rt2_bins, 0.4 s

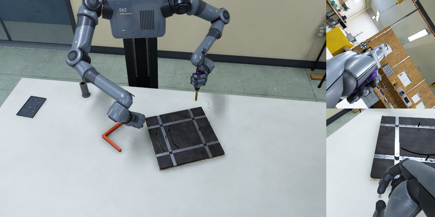R 513 -45 59, -51 -26 -82, 1 95 -31, 3, tips 17 33 108, 25 60 109, 6 44 74, -13 40 67. L 465 218 282, 41 -88 23, -88 -44 -15, 0, tips 68 -95 79, 25 -47 84, 6 -39 75, -13 -40 74. Base. Camera 1411 43 1087, -69 5 -73, 7 100 0

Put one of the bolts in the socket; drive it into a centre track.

0 129 133 124 146 97 209 246 128 128 128 128 128 128 128 128 128 128 128 128 128 128 128 128 128 128 255 128 128 128 128 128 128 128 128 128 128 128 128 128 128 128
